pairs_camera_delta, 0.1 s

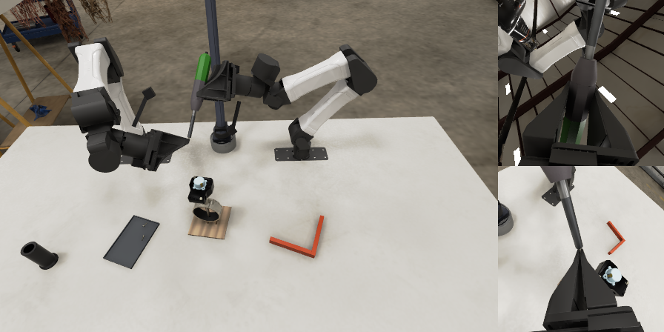R -169 -68 681, 84 21 50, 47 14 -87, 1. L -134 -187 682, -85 2 -52, 52 14 -84, 30. Camera 717, -3 -66 -75

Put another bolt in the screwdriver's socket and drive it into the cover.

R: position x=+0 y=+0 z=+0 grip=+15 | L: grip=-10
